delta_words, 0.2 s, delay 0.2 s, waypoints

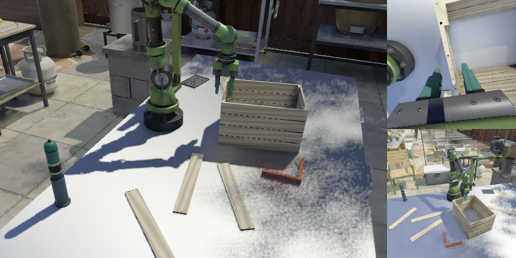R 138 567 1244, 0 100 0, 99 0 -16, 44. Camera 745, 2 51 86, 100 -3 0

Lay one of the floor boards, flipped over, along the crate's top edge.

R up 11 away 2 tipaway 0
